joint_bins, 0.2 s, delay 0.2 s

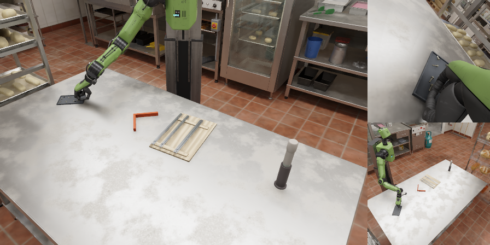R joints 11 37 76 -81 76, 446 -536 1, -5 0 -100, 14 -99 -1, 0, tips 19 45 103, 18 57 109, 7 45 63, -10 43 56. Torso joints 704. Base. Camera 1760 154 845, -80 -7 -59, -8 100 0

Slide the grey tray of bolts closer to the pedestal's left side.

124 122 141 121 135 0 128 128 128 128 128 128 128 128 128 128 128 128 128 128 128 128
